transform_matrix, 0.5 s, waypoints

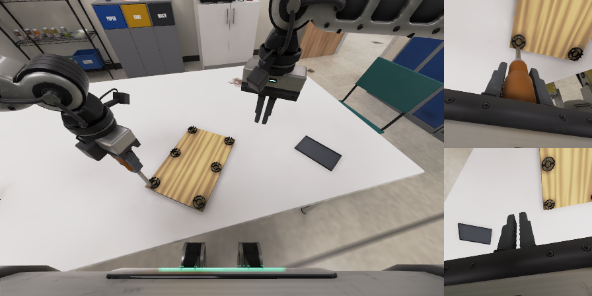R 401 -99 232, 0 0 -100, 34 94 0, 7. L 316 232 158, -1 0 -100, -40 -92 0, 37. Base. Head 0 52. Camera 115 0 476, 62 0 -79, 0 -100 0
right matrix: -0.939 0.345 -0.001 0.401 0.345 0.939 0.003 -0.099 0.002 0.002 -1.000 0.232; gripper: 0.007
left matrix: 0.917 -0.398 -0.007 0.316 -0.398 -0.917 0.001 0.232 -0.007 0.002 -1.000 0.158; gripper: 0.037
base: 0.000 0.000 0.000
head: -0.002 0.908

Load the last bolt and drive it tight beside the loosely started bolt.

right gripper: 0.009
left matrix: 0.917 -0.398 -0.007 0.316 -0.398 -0.917 0.001 0.231 -0.007 0.002 -1.000 0.152; gripper: 0.027
head: 0.000 0.906
